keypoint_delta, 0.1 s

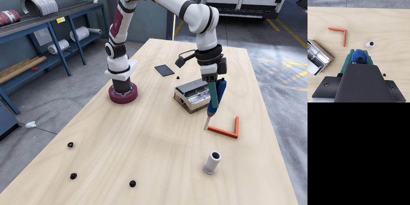R 200 323 376, 33 93 -14, -39 0 -92, 29. Camera 591, 0 66 75, 100 0 0

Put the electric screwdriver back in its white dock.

R512497450488499461506499516
